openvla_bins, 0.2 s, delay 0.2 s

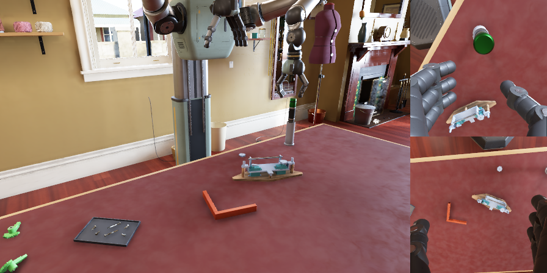R 70 -333 935, 2 94 35, 84 -20 50, 126, tips 0 -75 145, 23 74 147, 0 74 147, -23 74 147. L 379 -189 1166, 4 93 35, 90 12 -42, 57, tips 0 38 145, 23 -37 147, 0 -37 147, -23 -37 146. Base. Camera 1256, -2 -94 -35

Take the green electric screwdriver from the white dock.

128 128 128 128 128 128 255 128 128 128 128 128 128 128 128 128 128 128 128 136 123 139 129 164 143 103 128 130 128 128 128 128 128 128 128 128 128 128 128 128 128
